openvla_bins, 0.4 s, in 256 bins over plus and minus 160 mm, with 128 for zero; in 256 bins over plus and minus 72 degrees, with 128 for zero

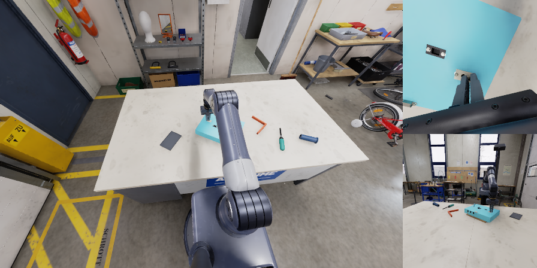R 49 -115 1022, -1 59 81, -99 13 -10, 6. Base. Head -6 54. Camera 843, 0 -59 -81

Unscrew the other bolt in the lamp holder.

128 129 128 128 83 65 0 128 128 128 128 128
